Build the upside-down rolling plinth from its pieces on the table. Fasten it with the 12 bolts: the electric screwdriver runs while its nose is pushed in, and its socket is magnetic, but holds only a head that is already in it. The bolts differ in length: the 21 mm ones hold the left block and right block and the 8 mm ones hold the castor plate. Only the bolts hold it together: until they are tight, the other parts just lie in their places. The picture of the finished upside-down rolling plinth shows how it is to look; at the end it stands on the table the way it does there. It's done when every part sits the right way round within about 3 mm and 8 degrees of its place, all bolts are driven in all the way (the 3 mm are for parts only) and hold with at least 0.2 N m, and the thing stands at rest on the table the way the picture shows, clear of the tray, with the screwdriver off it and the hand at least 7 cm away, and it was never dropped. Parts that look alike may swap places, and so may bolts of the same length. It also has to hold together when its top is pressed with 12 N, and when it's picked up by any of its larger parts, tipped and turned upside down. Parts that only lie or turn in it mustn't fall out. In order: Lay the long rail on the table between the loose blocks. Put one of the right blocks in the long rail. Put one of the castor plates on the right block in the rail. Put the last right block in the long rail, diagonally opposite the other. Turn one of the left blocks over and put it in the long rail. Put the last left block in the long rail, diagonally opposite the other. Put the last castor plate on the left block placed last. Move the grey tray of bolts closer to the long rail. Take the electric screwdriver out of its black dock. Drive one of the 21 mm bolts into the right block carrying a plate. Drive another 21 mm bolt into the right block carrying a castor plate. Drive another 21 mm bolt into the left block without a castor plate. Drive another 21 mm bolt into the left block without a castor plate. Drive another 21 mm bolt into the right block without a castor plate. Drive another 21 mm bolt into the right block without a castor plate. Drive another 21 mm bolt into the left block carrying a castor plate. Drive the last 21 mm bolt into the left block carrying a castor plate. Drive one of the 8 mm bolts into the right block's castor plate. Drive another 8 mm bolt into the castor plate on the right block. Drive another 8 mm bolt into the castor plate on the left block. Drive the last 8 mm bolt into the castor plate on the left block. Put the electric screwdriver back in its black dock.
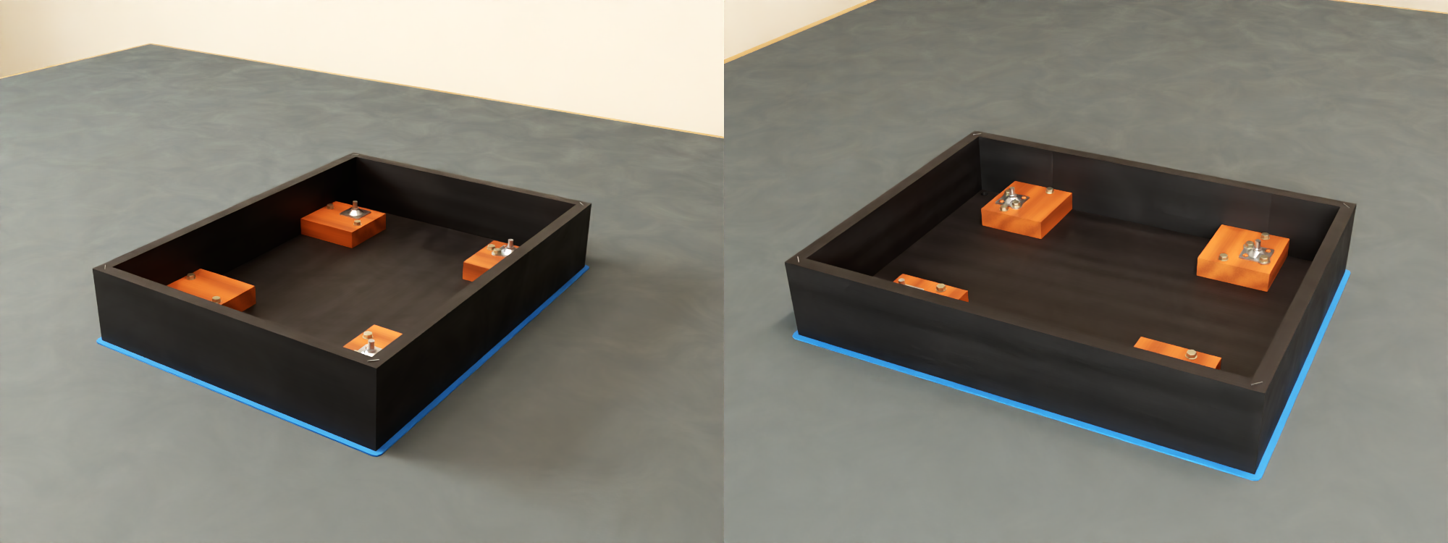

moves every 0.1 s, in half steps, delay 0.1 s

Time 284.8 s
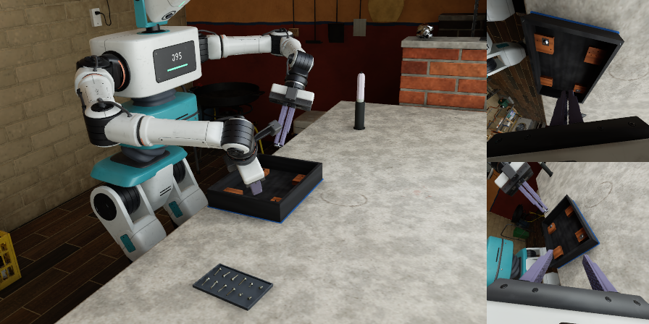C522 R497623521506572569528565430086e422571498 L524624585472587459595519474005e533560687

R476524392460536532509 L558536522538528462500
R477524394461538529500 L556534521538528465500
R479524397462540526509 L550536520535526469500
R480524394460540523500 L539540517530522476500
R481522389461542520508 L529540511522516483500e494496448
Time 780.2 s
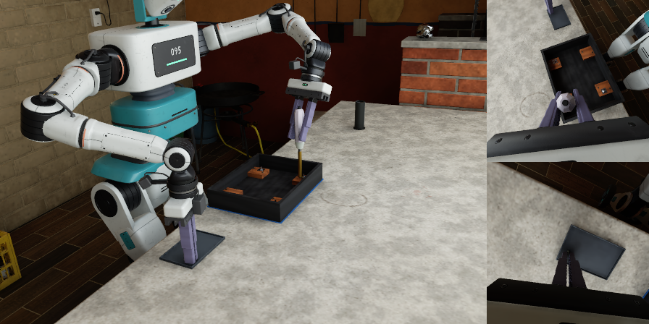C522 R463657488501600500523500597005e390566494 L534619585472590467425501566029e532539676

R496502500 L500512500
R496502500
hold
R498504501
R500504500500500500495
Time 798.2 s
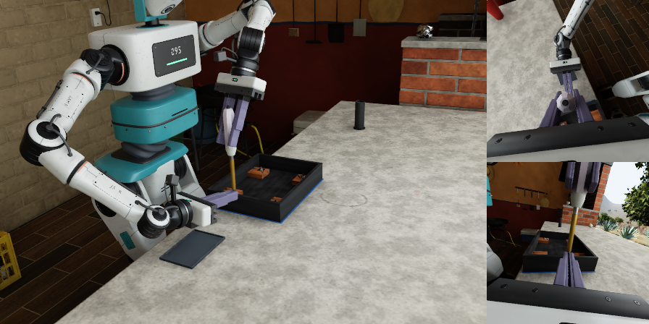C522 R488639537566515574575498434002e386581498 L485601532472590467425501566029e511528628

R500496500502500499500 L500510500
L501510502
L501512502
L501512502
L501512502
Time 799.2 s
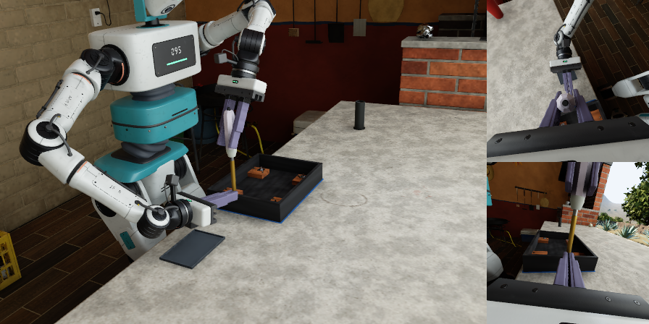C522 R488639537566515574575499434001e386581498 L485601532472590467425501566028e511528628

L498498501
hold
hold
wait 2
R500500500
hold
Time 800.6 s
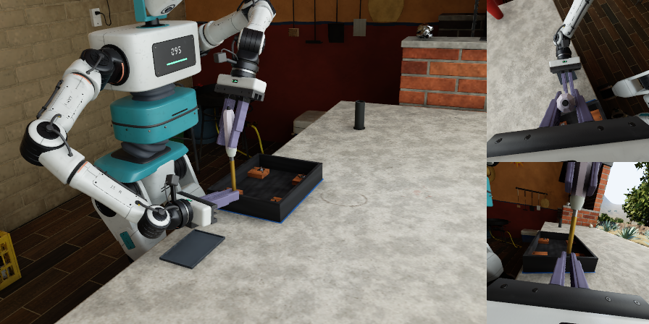C522 R488638537565514574575498434010e386581498 L485601533472590467425501566028e512528628

R492496493 L502496503
R487492485 L511496512
R481488474500500500508 L524500523
R473484469 L536500535
R470482467 L548500549
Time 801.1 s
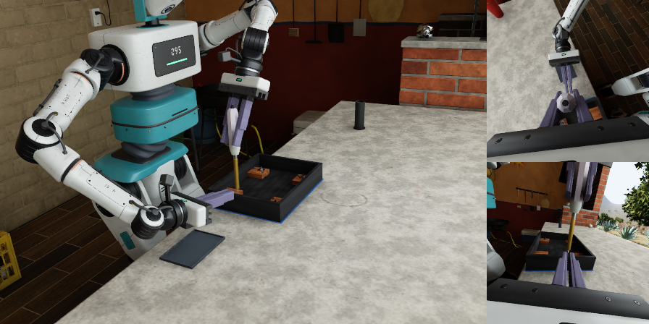C522 R484636532566515574575499434005e383579497 L489602537472590467425501566028e515528633

R468484468 L558502559
R467486466 L566504564
R470486467 L567504566
R474486471 L567506566
R481488479 L566506568
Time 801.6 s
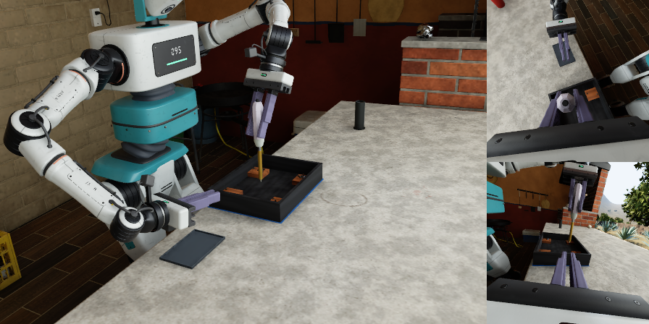C522 R475632523566515574575498434008e378574497 L507603555472590466425501566028e525528651

R487492485 L567506570
R495496491 L571504568
R498498497 L570502564
L569500565
L565502567
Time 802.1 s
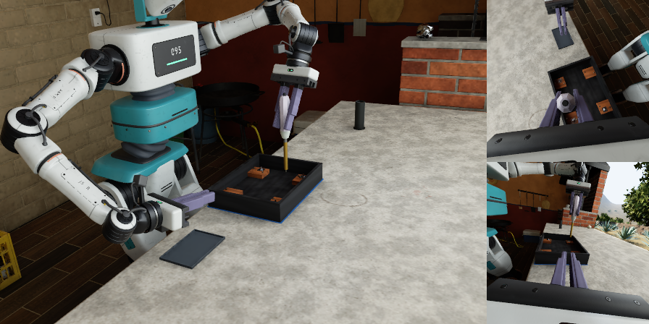C522 R474630520565514574575499434008e377574497 L526604573472590467425501566028e530532668

L559508561
L552518551
L539524537
L527528524
L514526513
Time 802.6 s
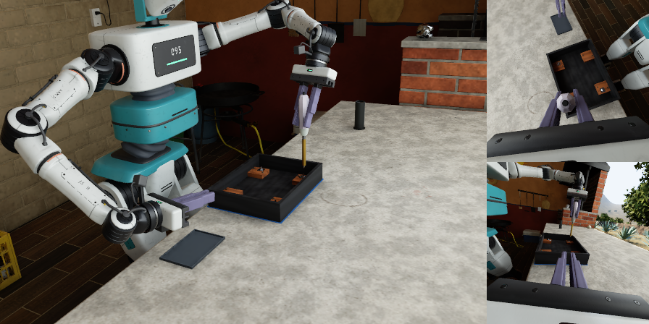C522 R474630520565514574575499434008e377574497 L539610586472590467425501566028e532537677

L506522506
L501514502
L500508500
hold
hold
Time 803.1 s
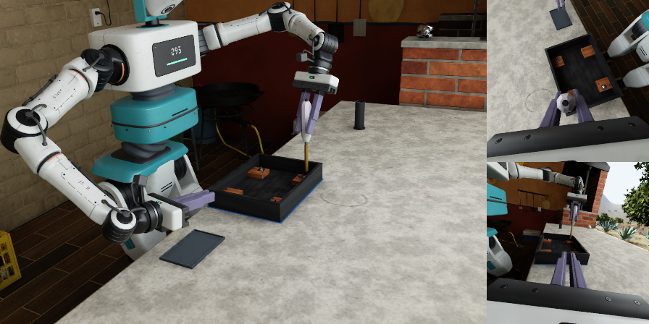C522 R474630520565514574575499434008e377574497 L540614587472590467425501566028e532538677

hold
hold
hold
hold
hold
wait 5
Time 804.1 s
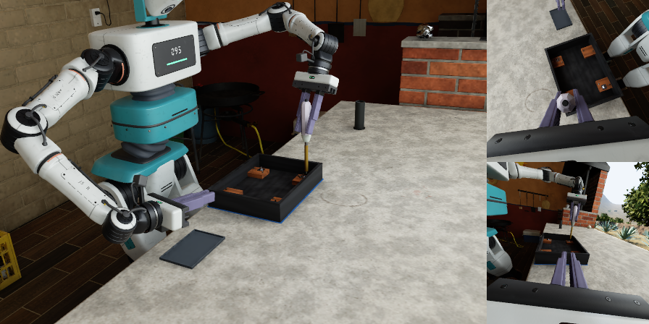C522 R474630520565514574575499434008e377574497 L540614587472590467425501566028e532538677

hold
hold
hold
hold
hold
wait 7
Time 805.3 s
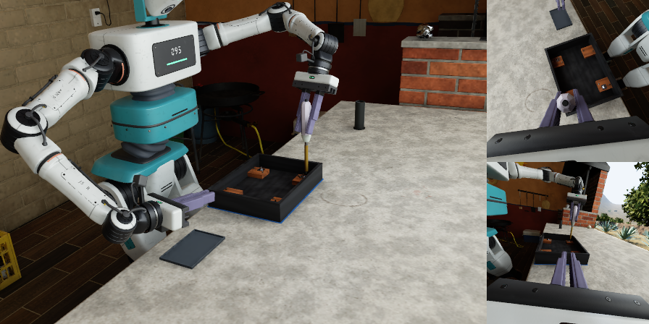C522 R474630520565514574575499434008e377574497 L540614587472590467425501566028e532538677

hold
hold
hold
hold
hold
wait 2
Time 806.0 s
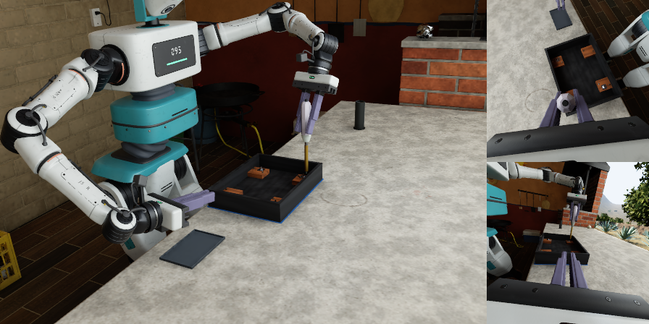C522 R474630520565514574575499434008e377574497 L540614587472590467425501566028e532538677

hold
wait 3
L500500500
L500502500
L500506500
L501506502
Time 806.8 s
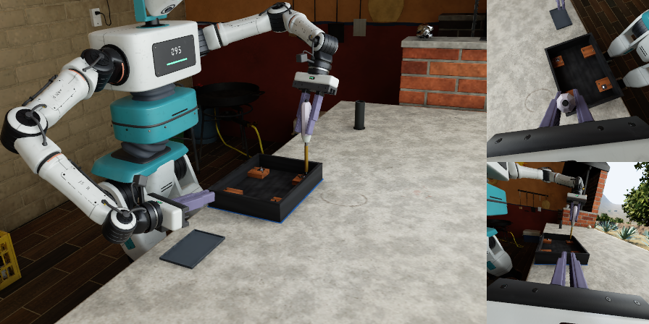C522 R474630520565514574575499434008e377574497 L540614587472590467425501566028e532539677

L501504502
L500504500
hold
hold
hold
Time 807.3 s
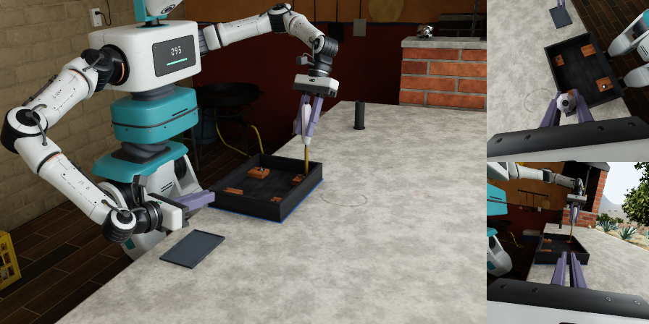C522 R474630520565514574575499434008e377574497 L540616587472590467425501566028e532539677

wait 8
L499500503
L501504502
L501506502
L500504500
L500502500
hold
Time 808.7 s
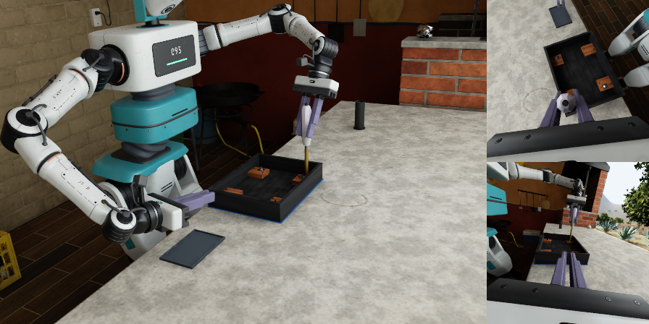C522 R474630520565514574575499434008e377574497 L540617587472590467425501566028e532540677

hold
hold
hold
hold
hold
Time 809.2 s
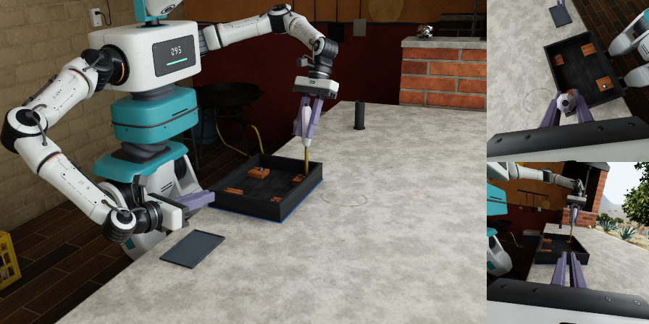C522 R474630520565514574575499434008e377574497 L540617587472590467425501566028e532540677

hold
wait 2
L500500500
L500502500
L498504501
L498504501
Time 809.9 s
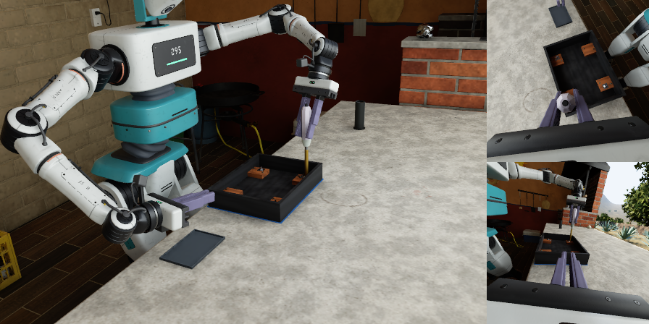C522 R474630520565514574575499434008e377574497 L540617587472590467425501566028e532540677

L498506501
L500508500
L500510500
L500510500
hold
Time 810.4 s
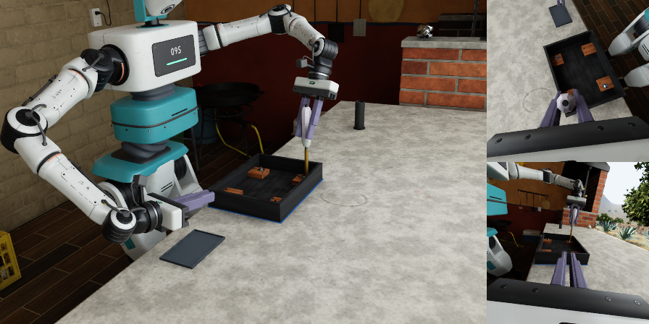C522 R474630520565514574575498434008e377574497 L540618587472590467425501566028e532540677

hold
L500510500
hold
hold
hold
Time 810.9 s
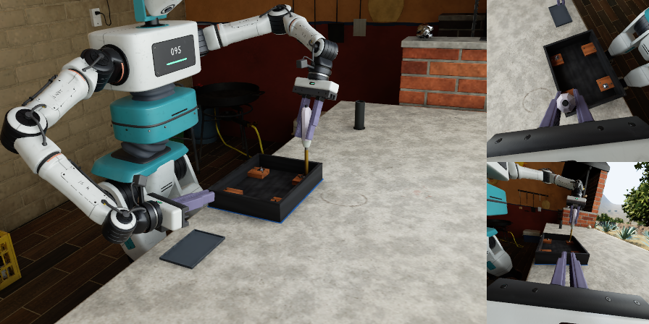C522 R474630520565514574575498434008e377574497 L540618587472590467425501566028e532541676

L500510500
hold
L500510500
hold
L500510500
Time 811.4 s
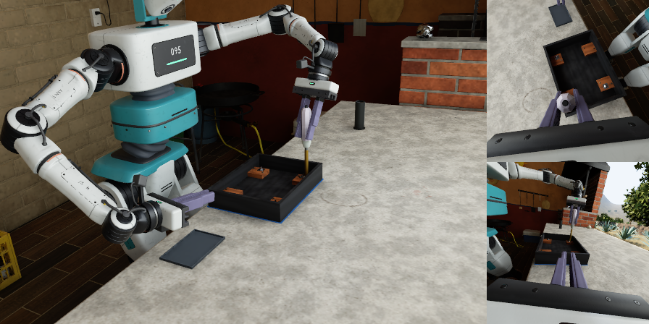C522 R474630520565514574575498434008e377574497 L540618587472590467425501566028e532541676

hold
hold
L501510502
L503512501
hold
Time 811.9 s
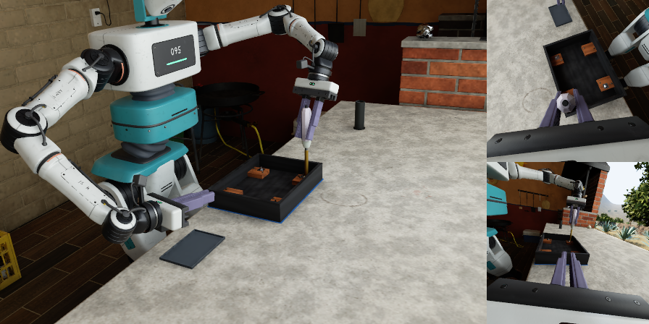C522 R474630520565514574575498434008e377574497 L540619587472590467425500566028e533541676

hold
hold
L501510502
hold
hold
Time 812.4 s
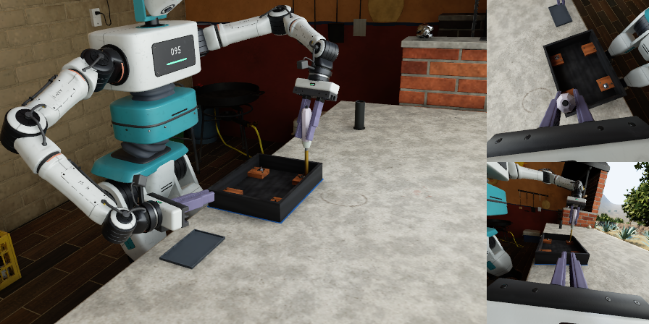C522 R474630520565514574575498434008e377574497 L540619587471590467425500566028e533541677

L500510500
hold
hold
L501510502
hold
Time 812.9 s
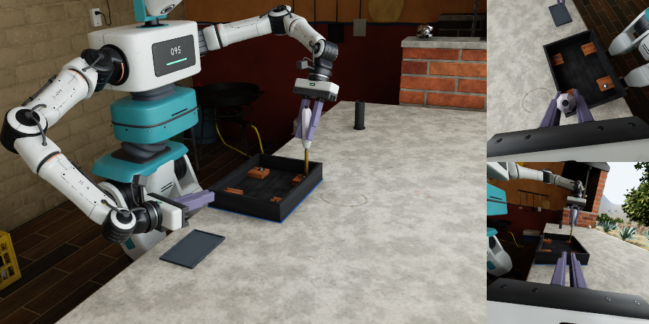C522 R474630520565514574575498434008e377574497 L540619587472590467425500566028e533541677

hold
hold
hold
hold
hold
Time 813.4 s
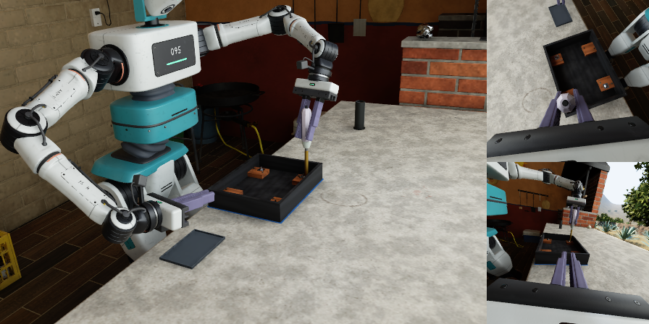C522 R474630520565514574575498434008e377574497 L540619587472590467425501566028e533541677

hold
hold
hold
hold
hold
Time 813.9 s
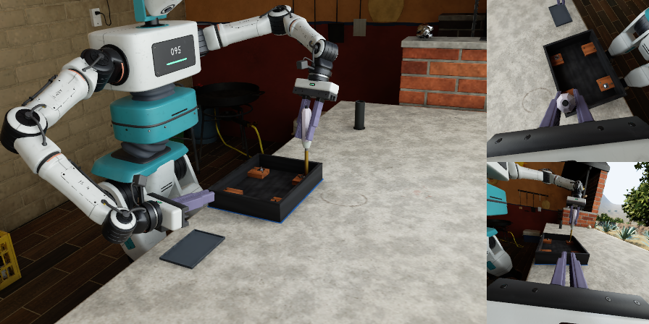C522 R474630520565514574575498434008e377574497 L540619587472590467425501566028e533541677

hold
L500506500
L500496500
L500484500
L500464500
